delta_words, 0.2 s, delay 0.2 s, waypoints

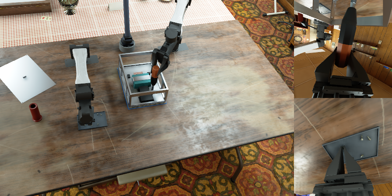R -194 1295 896, 0 100 0, 100 0 10, 6. L 142 1112 1063, -46 33 -82, 87 0 -49, 34. Camera 2071, 7 78 63, 100 -9 0

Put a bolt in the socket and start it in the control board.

R up 1 close 4 L down 1 tipaway 0 close 10
